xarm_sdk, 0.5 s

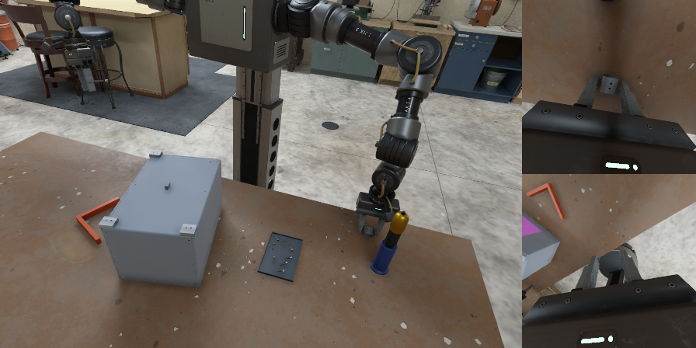R 470 -332 286, 11 21 -97, -19 -96 -23, 39. L 309 653 14, 0 0 -100, 24 -97 0, 39. Base. Camera 1058 660 678, -72 -38 -58, -50 87 5
right.set_servo_cartesian([469.8, -331.8, 286.1, -167.0, -3.5, -12.1])
right.set_gripper_position(304)
left.set_servo_cartesian([309.4, 653.4, 13.7, -180.0, -0.1, 14.0])
left.set_gripper_position(304)
base.move(0.0, 0.0, 0.0)

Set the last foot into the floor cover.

right.set_servo_cartesian([469.6, -332.1, 286.1, -166.9, -3.5, -12.1])
left.set_servo_cartesian([309.3, 653.5, 13.8, -179.9, -0.2, 14.0])
left.set_gripper_position(250)
base.move(-0.1, 0.0, 0.0)
